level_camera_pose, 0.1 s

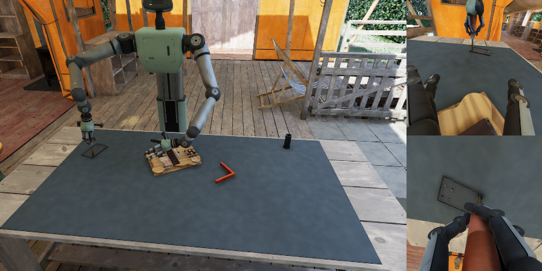R -711 860 1380, -11 99 6, 12 8 -99, 24, tips 0 -13 142, 23 -9 143, 0 29 147, -23 -2 145. L -337 895 1351, -97 21 9, 10 0 100, 126, tips 0 76 145, 23 -102 130, 0 -74 147, -23 -102 129. Base. Camera 987, 0 52 86, 100 0 0
R322715595489599506512508401024t500500500i500500500m500500500r500500500 L416724588403521509510500600126t500500500i500500500m500500500r500500500 B500500500

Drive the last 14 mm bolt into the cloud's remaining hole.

R322715595490599504516506401009t500523488m500468487r500496498 Li500499498
